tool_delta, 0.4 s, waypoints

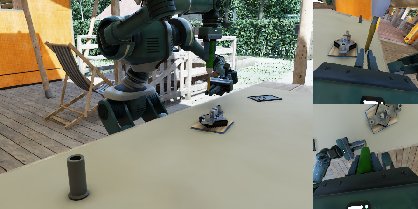R 223 125 1224, 0 100 -1, -67 -1 -74, 31. L 230 284 1230, -64 19 -75, -76 0 65, 11. Base. Camera 379, 0 26 96, 100 1 0

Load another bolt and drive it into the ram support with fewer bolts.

R502504496500500500469 L497500486501499497501 B500500500
